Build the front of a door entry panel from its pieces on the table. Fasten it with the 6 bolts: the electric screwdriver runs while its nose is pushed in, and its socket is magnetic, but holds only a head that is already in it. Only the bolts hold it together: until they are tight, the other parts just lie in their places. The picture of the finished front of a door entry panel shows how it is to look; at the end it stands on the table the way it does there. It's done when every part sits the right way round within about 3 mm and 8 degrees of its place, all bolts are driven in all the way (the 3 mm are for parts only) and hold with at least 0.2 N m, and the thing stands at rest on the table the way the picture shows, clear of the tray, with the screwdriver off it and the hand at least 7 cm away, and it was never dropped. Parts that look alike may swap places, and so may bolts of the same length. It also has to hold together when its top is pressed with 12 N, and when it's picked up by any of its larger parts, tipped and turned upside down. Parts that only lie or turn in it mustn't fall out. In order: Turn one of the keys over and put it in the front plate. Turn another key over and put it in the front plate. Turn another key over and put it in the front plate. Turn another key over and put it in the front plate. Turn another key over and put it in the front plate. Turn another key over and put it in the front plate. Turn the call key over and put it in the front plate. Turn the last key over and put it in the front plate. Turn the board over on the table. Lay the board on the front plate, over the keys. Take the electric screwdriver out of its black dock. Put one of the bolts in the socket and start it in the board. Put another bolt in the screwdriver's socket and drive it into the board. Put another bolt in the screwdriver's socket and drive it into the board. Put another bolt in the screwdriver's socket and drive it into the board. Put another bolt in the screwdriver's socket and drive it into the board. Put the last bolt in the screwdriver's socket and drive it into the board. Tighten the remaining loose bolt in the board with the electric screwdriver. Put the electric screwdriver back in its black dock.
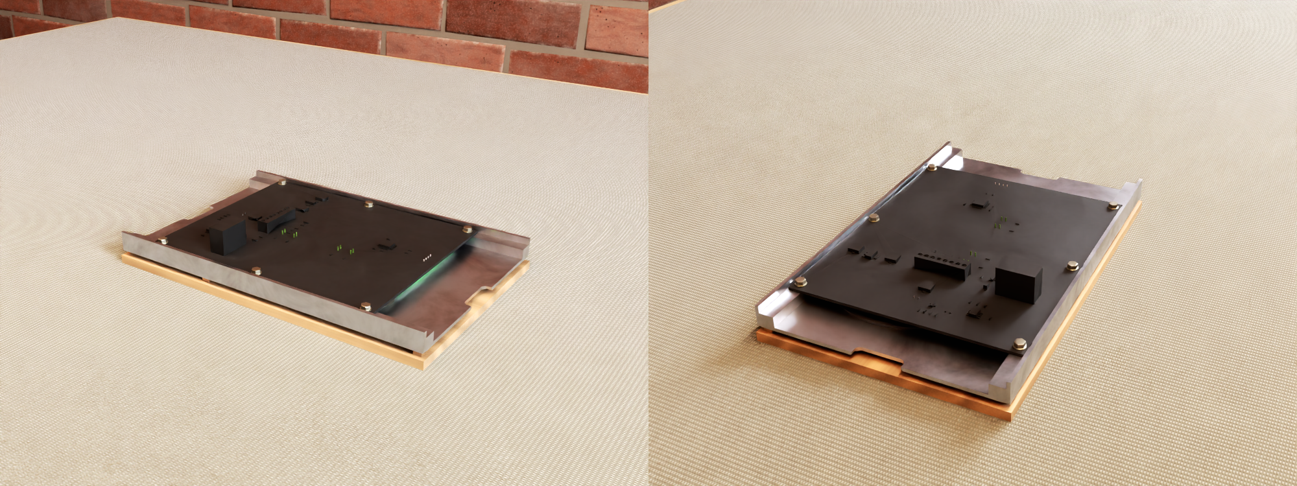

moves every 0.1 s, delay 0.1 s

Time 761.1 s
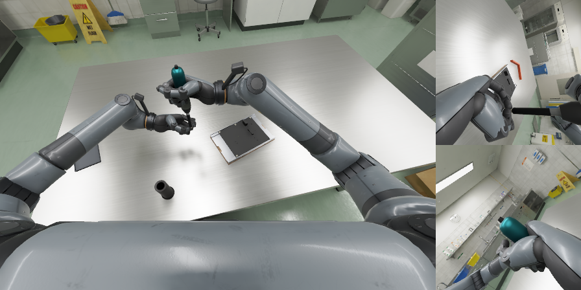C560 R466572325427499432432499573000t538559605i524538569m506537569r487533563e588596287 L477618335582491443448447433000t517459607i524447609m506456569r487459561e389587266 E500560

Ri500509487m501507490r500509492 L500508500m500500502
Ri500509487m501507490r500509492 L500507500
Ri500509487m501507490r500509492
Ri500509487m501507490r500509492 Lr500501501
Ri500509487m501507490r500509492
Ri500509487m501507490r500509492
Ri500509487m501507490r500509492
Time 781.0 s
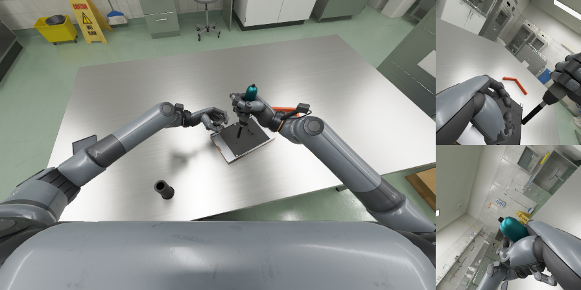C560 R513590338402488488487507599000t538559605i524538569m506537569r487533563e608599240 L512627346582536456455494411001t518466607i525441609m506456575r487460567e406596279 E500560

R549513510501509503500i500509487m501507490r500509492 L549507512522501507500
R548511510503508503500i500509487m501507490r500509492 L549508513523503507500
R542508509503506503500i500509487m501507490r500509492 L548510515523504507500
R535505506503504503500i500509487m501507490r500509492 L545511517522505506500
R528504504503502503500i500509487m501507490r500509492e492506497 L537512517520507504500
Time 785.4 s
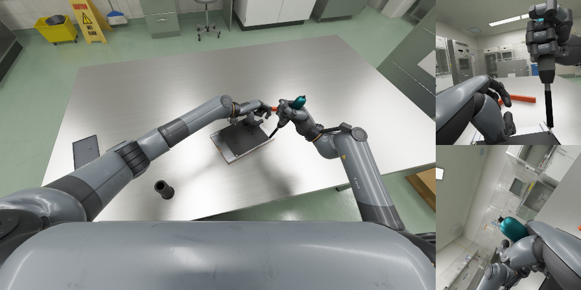C560 R547600345402480504504502600000t538559605i524538569m506537569r487533563e598607229 L550638363569570481436546438001t518466607i525441609m506456575r487460567e441597296 E500560

Ri500509487m501508490r500509492
Ri500509487m501507490r500509492
Ri500509487m501507490r500509492
Ri500509487m501507490r500509492
Ri500509488m501508490r500509492
R499500500i500509488m501508490r500509492
R498501501i500509487m501507490r500509492
R499502501i500509487m501507490r500509492
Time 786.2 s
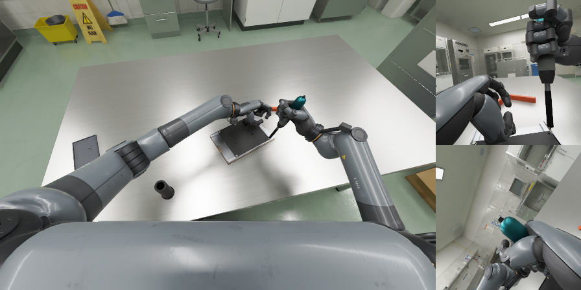C560 R547600345402480504504502600000t538559605i524538569m506537569r487533563e597607230 L550638363569570481436546438001t518466607i525441609m506456575r487460567e441597296 E500560

R500502500i500509487m501507490r500509492
R501502500i500509487m501508490r500509492
R502502500i500509487m501508490r500509492
Ri500509487m501507490r500509492
R501500500i500509488m501507490r500509492
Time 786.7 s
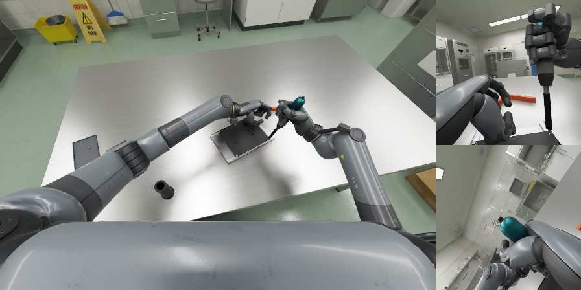C560 R547601346402480504504501600000t538559605i524538569m506537569r487533563e597608230 L550638363569570481436546438001t518466607i525441609m506456575r487460567e441597296 E500560

R501500500i500509488m501508490r500509492
Ri500509487m501508490r500509492
R496500499500500496500i500509487m501507490r500509492
R489501499501500492500i500509487m501507490r500509492
R485502498501500490500i500509488m501507490r500509492
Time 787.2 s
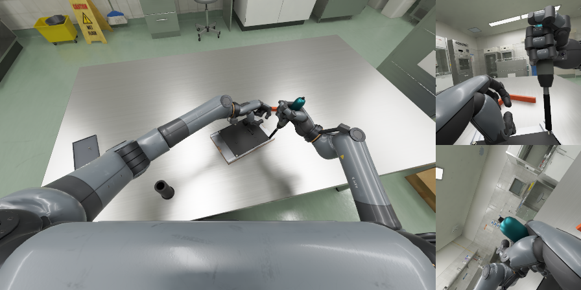C560 R545602345401484503503501600000t538559605i524538569m506537569r487533563e598607230 L550638363569570481436546438001t518466607i525441609m506456575r487460567e441597296 E500560

R485502499501500489500i500509488m501508490r500509492
R487502499501500490500i500509487m501508490r500509492
R489502499501500492500i500509487m501507490r500509492
R493501499500500495500i500509487m501507490r500509492
R498499499500500497500i500509487m501508490r500509492
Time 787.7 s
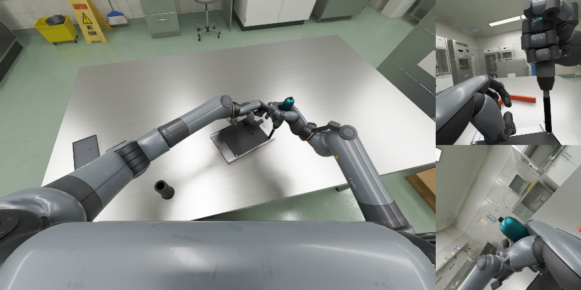C560 R539604345400498503503499600000t538559605i524538569m506537569r487533563e603603231 L550638363569570481436546438001t518466607i525441609m506456575r487460567e441597296 E500560

Ri500509487m501508490r500509492
Ri500509488m501507490r500509492
R500500500i500509488m501507490r500509492
Ri500509487m501507490r500509492
R500500498500495499500i500509487m501508490r500509492
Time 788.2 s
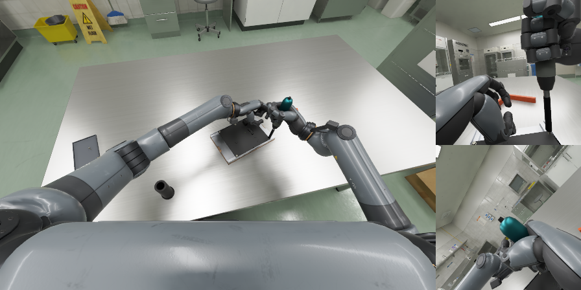C560 R539604345400498503503499600000t538559605i524538569m506537569r487533563e603603231 L550638363569570481436546438001t518466607i525441609m506456575r487460567e441597296 E500560

R500501495500488499500i500509487m501508490r500509492
R500501497500494499500i500509488m501507490r500509492
R501501503500507499500i500509487m501507490r500509492
R500500506500516499500i500509487m501508490r500509492
R499500507500518499500i500509488m501508490r500509492e502495486
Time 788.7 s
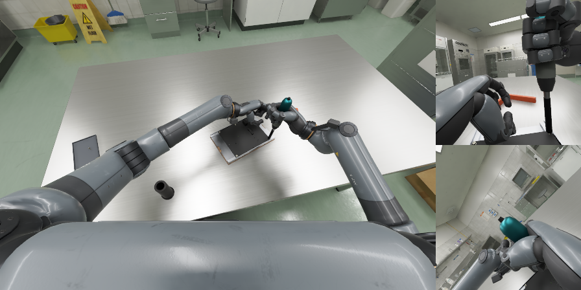C560 R539605345400499502502499600000t538559605i524538569m506537569r487533563e603603230 L550638363569570481436546438001t518466607i525441609m506456575r487460567e441597296 E500560

R499500503500508500500i500509488m501507490r500509492e501498494
R500500496500493500500i500509487m501507490r500509492e499502505
R500501493500484500500i500509487m501507490r500509492
R500500493500482500500i500509487m501508490r500509492
R500500497500492500500i500509487m501508490r500509492
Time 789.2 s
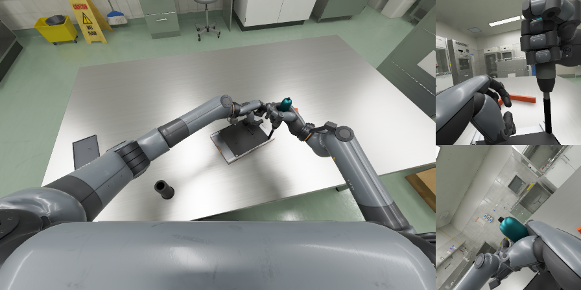C560 R539605344400499498498499600000t538559605i524538569m506537569r487533563e602604233 L550638363569570481436546438001t518466607i525441609m506456575r487460567e441597296 E500560

R500501503500507500500i500509487m501507490r500509492e500498494
R500500504500511500500i500509487m501507490r500509492
Ri500509488m501508490r500509492
Ri500509488m501508490r500509492
Ri500509487m501508490r500509492
